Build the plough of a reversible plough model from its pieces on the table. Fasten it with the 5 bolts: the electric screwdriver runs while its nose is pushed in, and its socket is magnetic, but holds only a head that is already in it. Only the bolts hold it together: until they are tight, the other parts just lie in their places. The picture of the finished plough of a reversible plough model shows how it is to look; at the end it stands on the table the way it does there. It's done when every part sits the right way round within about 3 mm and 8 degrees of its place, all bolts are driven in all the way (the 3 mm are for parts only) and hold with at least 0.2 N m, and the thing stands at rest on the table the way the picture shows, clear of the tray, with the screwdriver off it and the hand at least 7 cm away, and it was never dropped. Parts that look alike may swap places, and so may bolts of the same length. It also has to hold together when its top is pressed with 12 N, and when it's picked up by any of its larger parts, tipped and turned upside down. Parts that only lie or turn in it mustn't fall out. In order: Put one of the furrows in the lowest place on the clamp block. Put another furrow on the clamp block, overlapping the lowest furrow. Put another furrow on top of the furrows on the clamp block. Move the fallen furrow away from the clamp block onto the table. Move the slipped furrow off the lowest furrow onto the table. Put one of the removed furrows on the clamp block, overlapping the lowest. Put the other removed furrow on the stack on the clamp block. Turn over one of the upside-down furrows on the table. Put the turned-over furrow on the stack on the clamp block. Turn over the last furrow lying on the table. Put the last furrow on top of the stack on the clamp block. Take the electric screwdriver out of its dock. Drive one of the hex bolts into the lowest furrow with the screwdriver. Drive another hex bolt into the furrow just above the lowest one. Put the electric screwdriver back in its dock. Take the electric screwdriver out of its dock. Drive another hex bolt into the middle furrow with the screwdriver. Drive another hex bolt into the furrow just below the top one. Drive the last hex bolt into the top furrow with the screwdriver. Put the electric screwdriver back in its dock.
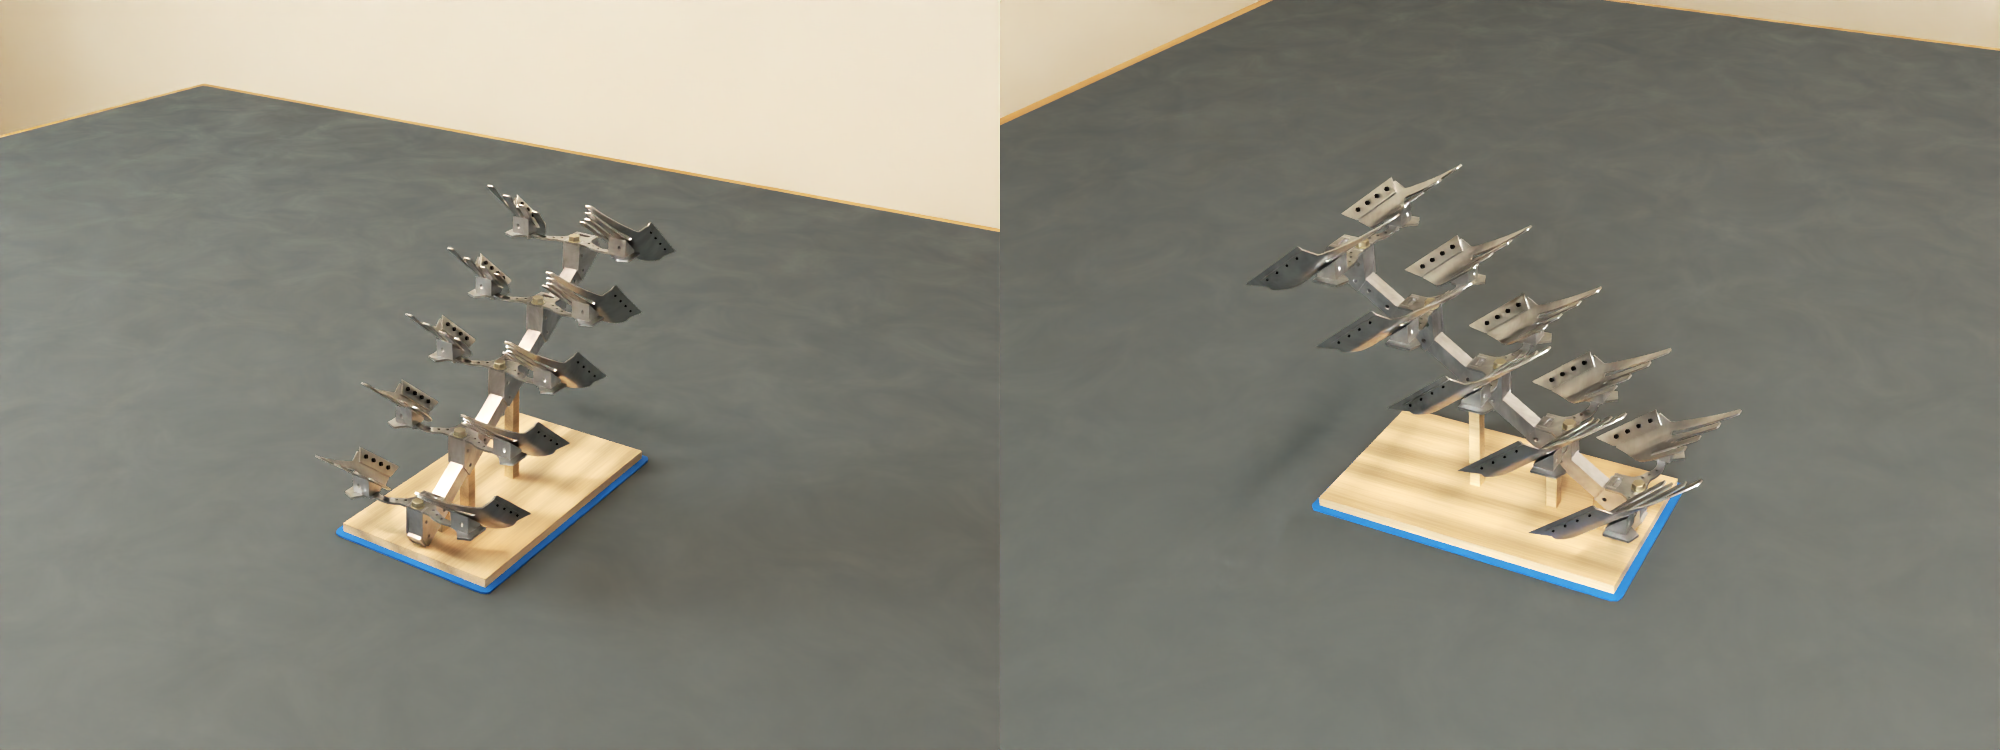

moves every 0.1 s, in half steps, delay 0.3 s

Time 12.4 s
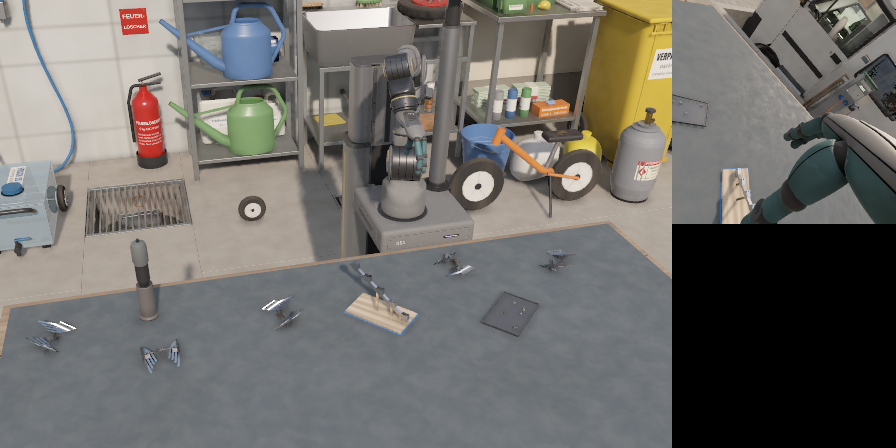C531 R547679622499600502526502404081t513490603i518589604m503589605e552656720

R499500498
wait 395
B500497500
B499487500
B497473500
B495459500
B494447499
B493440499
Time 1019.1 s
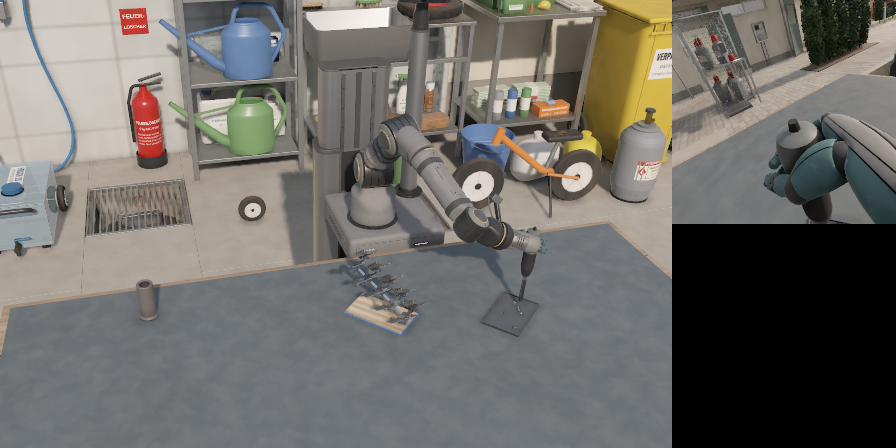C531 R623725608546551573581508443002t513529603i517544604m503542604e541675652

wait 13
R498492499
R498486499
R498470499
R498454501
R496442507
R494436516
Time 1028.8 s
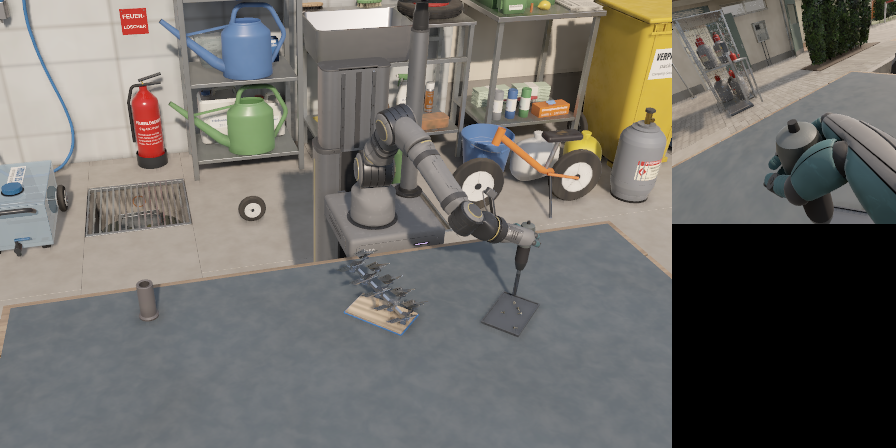C531 R621725615546551573581508443003t513528603i517544604m503542604e539670657

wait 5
Rt501504499
hold
hold
R499498498
R502500493
R506504486
R510508476
R511512472
R510516476
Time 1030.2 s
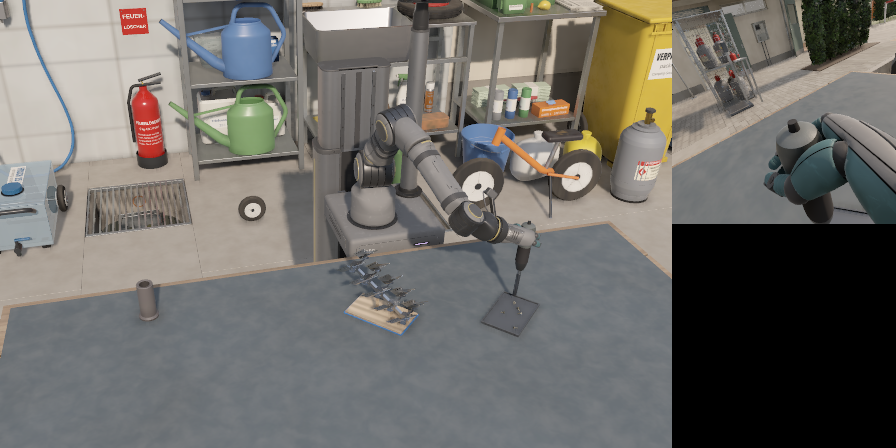C531 R622725615546551573582508443002t513528603i517544604m503542604e539670657

R504516484
R498514494
R493508498
R490504501
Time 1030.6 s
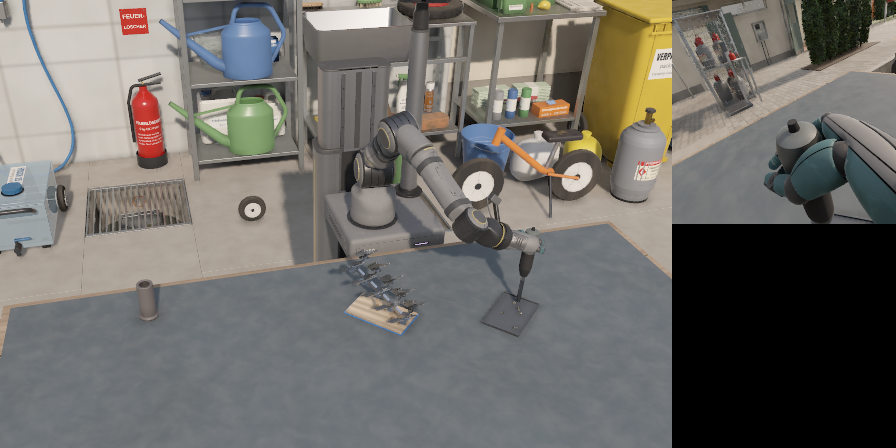C531 R624727611546551573582508443002t513528603i517544604m503542604e540674653

R488500501
R486498502
R484496502
R484496502
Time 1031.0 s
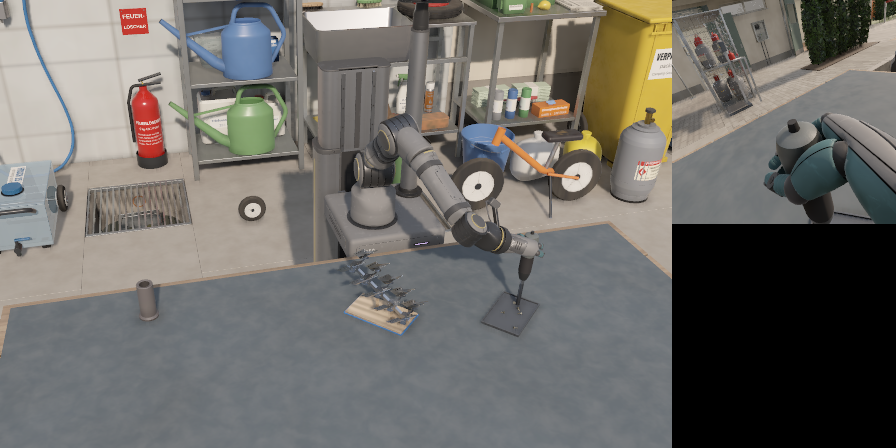C531 R623729611546551573581508443002t513528603i517544604m503542604e540675652

R485496504
R487498506
R488498508
R490498509
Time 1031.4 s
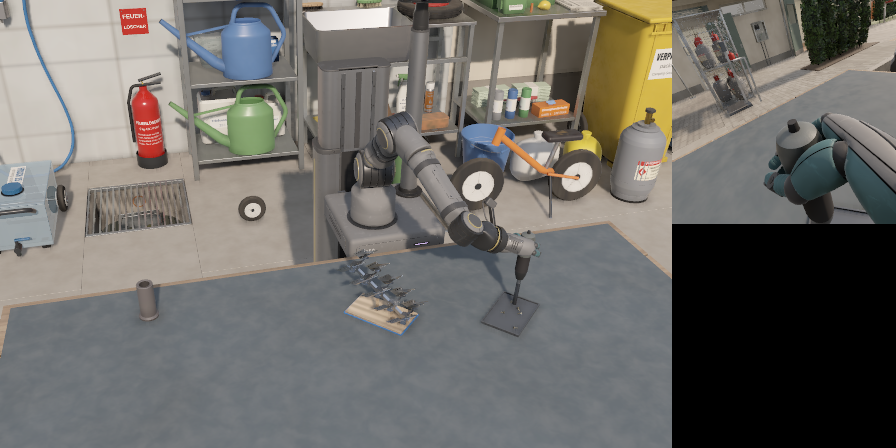C531 R621729611546551573581508442002t513528603i517544604m503542604e539674653

R493498510
R493498512
R495498512
R494498510
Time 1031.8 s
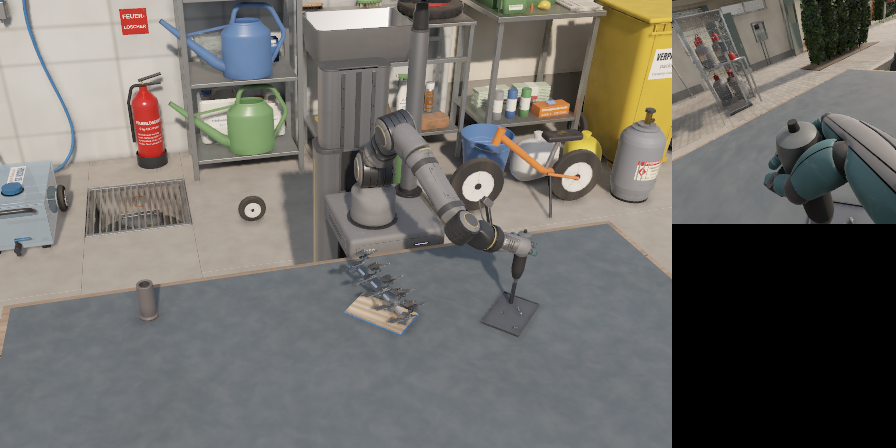C531 R619729612546551573581508442002t513528603i517544604m503542604e538673654

R497496505
R498496501
R499492498
R499486498
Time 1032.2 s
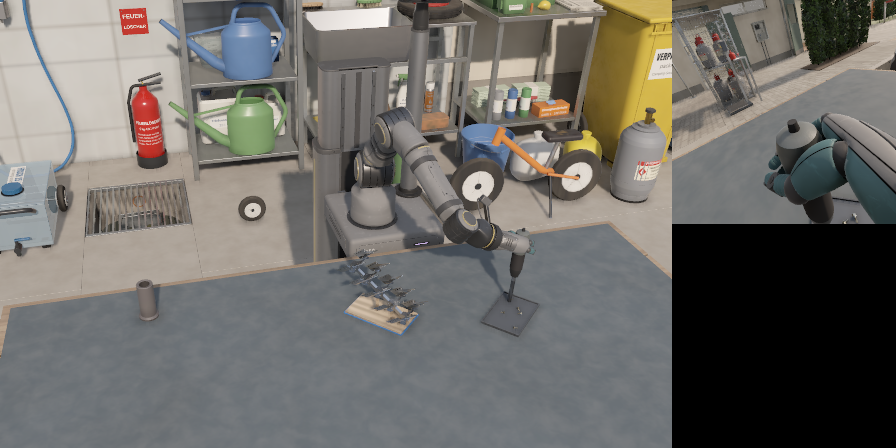C531 R619729614546551573581508443002t513528603i517544604m503542604e538672655

R501482504
R503478518499500498500
R504480530501500498500
R505482534
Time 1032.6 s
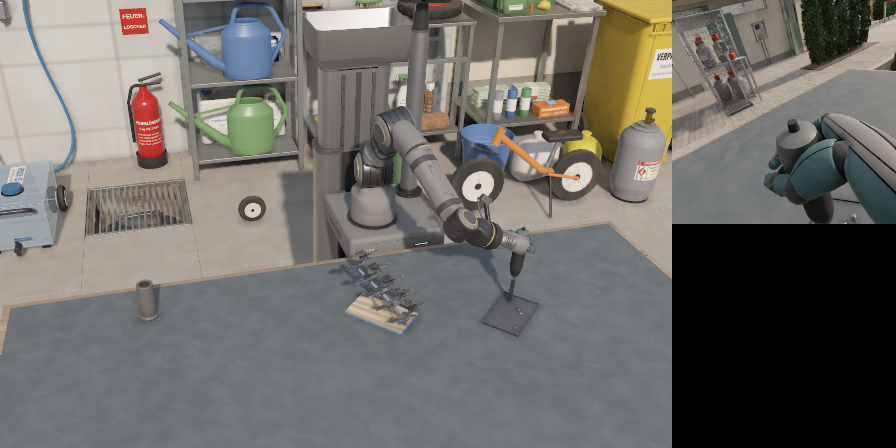C531 R619728614546551573581508443002t513528603i517544604m503542604e538671656

R504488528
R502492516
hold
hold
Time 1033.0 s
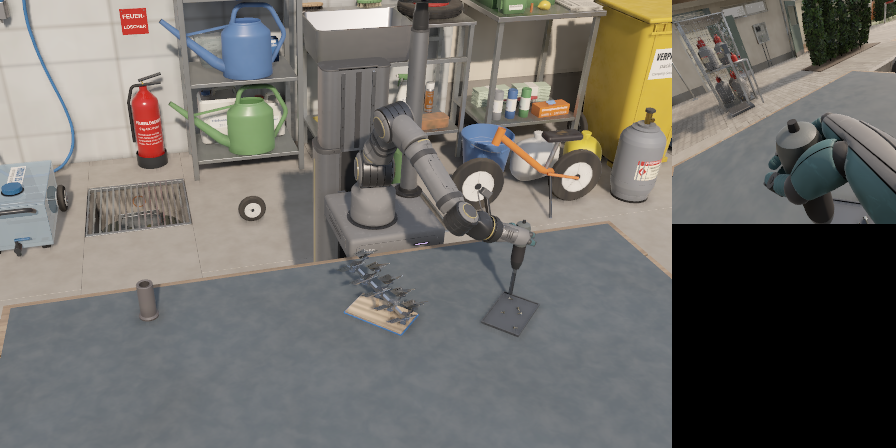C531 R620726618547550573582507443002t513528603i517544604m503542604e537669658

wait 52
Ri500497499
hold
hold
hold
hold
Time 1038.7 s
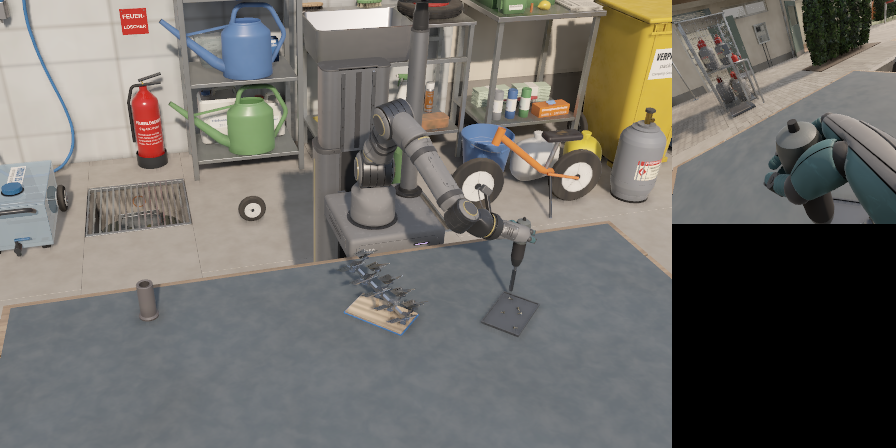C531 R620725620547550573582507443002t513528603i518544604m503542604e537668660

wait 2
R498494501
R500486500
R500472500
R500452500498498499500
R498438499496496499500
R491432498492490500500
R485440498488484501500
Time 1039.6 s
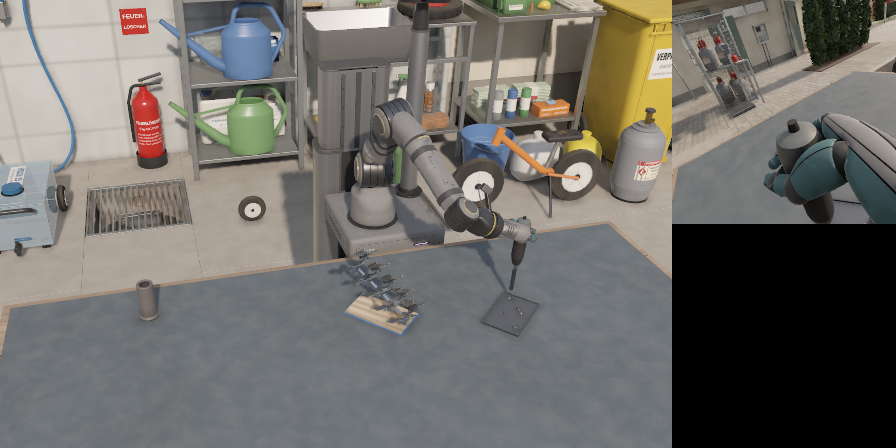C531 R620724620547550573582508443002t513528603i518544604m503542604e537668660

R479456498482476501500
R476476496477472500500i500496498
R474492495473466501500
R471502493469464502500
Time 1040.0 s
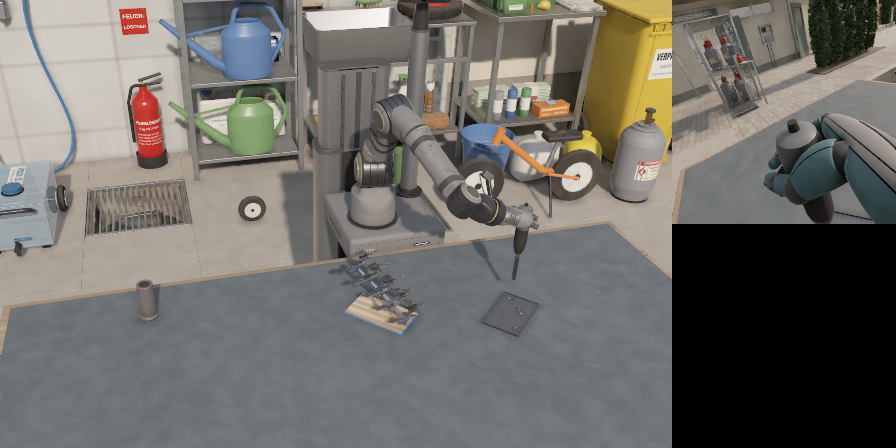C531 R619714620544552573584505446002t513528603i518544604m503542604e537666663

R472506495468462503500t501504499
R470510496468462503500
R470510498469462502500
R469512500469462502500
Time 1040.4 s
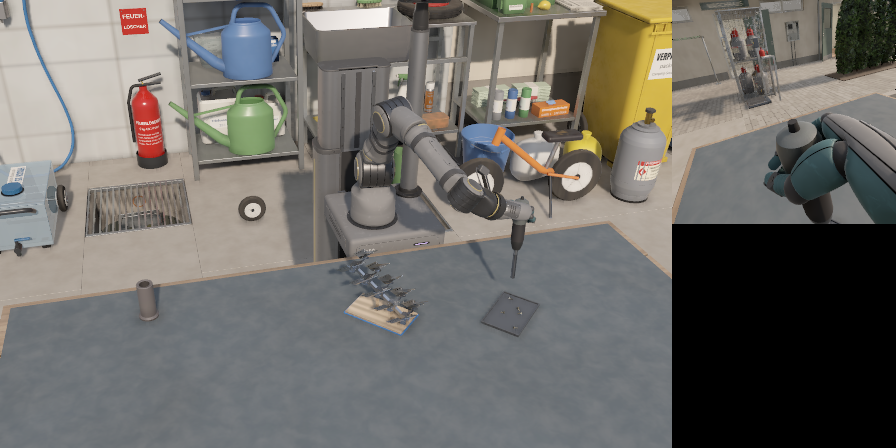C531 R615712619531562572592500460002t513528603i518542603m503542604e537667661

R471514500469462502500
R471516502469464502500i499498500
R473518501469464502500
R471520502469462502500
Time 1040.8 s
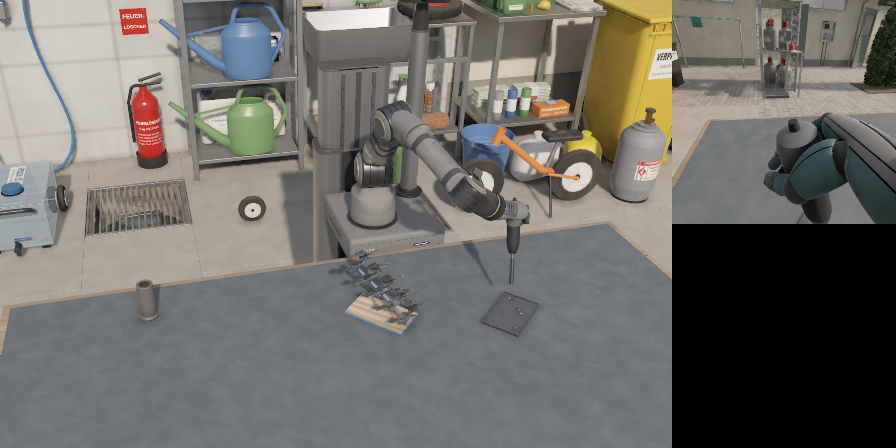C531 R610715618516574565598496480001t513529603i518542603m503542604e538669658

R471522500468462503500
R469522500467462501500t500503499
R469522500467462501500
R467522501469462502500i500496498
